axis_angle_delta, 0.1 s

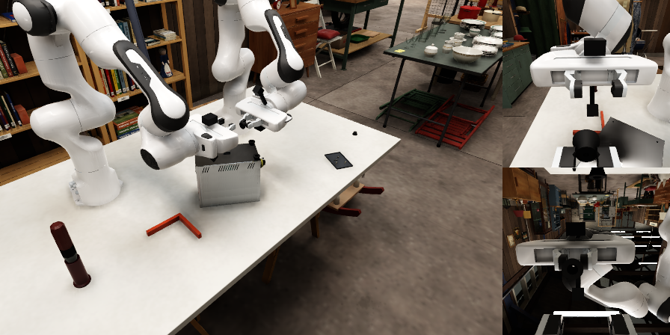R 450 -44 330, 0 100 0, -100 0 0, 38. L 466 35 309, -2 -99 -13, -100 2 0, 17. Camera 1175 -676 847, -57 58 -58, 72 70 0

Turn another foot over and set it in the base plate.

right position: 0.0 0.0 0.0
left position: -1.4 -1.9 1.8; rotation: -0.99 0.06 0.15 6.7; gripper: 1.5
